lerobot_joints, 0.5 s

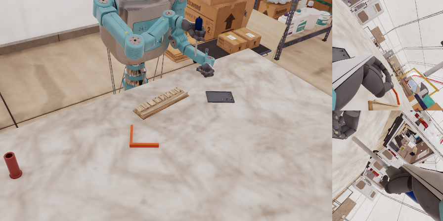R joints 82 2 -84 119 -12 -93 -12, 496 88 342, 97 -26 -4, 26 97 -1, 0, tips 37 63 103, 19 34 73, 5 33 72. L joints 6 5 4 93 108 -52 -1, 486 111 127, 7 -97 22, -100 -7 -1, 0, tips 18 -40 106, 19 -53 108, 6 -43 70. Torso joints 260. Base. Camera 1548 -922 1060, -61 47 -64, 57 82 6
{"right_j1.pos": 82.4, "right_j2.pos": 2.3, "right_j3.pos": -84.1, "right_j4.pos": 119.0, "right_j5.pos": -11.5, "right_j6.pos": -92.6, "right_j7.pos": -11.6, "right_grip.pos": 0, "right_thumb_x.pos": 36.7, "right_thumb_y.pos": 63.2, "right_thumb_z.pos": 102.8, "right_index_x.pos": 19.3, "right_index_y.pos": 34.0, "right_index_z.pos": 72.9, "right_middle_x.pos": 5.1, "right_middle_y.pos": 32.9, "right_middle_z.pos": 71.9, "left_j1.pos": 6.3, "left_j2.pos": 5.0, "left_j3.pos": 3.9, "left_j4.pos": 93.2, "left_j5.pos": 108.3, "left_j6.pos": -52.4, "left_j7.pos": -0.6, "left_grip.pos": 0, "left_thumb_x.pos": 17.8, "left_thumb_y.pos": -40.3, "left_thumb_z.pos": 106.1, "left_index_x.pos": 19.0, "left_index_y.pos": -52.8, "left_index_z.pos": 107.9, "left_middle_x.pos": 6.3, "left_middle_y.pos": -43.2, "left_middle_z.pos": 69.8, "t1.pos": 259.5, "forward.pos": 0.0, "left.pos": 0.0, "turn_left.pos": 0.0}

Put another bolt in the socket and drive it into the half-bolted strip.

{"right_j1.pos": 82.5, "right_j2.pos": 1.5, "right_j3.pos": -83.6, "right_j4.pos": 118.5, "right_j5.pos": -11.0, "right_j6.pos": -92.5, "right_j7.pos": -11.8, "right_grip.pos": 0, "right_thumb_x.pos": 34.5, "right_thumb_y.pos": 65.6, "right_thumb_z.pos": 102.0, "right_index_x.pos": 22.3, "right_index_y.pos": 46.0, "right_index_z.pos": 55.9, "right_middle_x.pos": 4.7, "right_middle_y.pos": 43.9, "right_middle_z.pos": 56.9, "left_j1.pos": 5.0, "left_j2.pos": 3.3, "left_j3.pos": 4.4, "left_j4.pos": 93.9, "left_j5.pos": 108.9, "left_j6.pos": -51.8, "left_j7.pos": -2.2, "left_grip.pos": 0, "left_thumb_x.pos": 17.8, "left_thumb_y.pos": -40.9, "left_thumb_z.pos": 105.9, "left_index_x.pos": 19.1, "left_index_y.pos": -51.3, "left_index_z.pos": 106.8, "left_middle_x.pos": 6.2, "left_middle_y.pos": -43.3, "left_middle_z.pos": 70.1, "t1.pos": 259.7, "forward.pos": 0.0, "left.pos": 0.0, "turn_left.pos": 0.0}
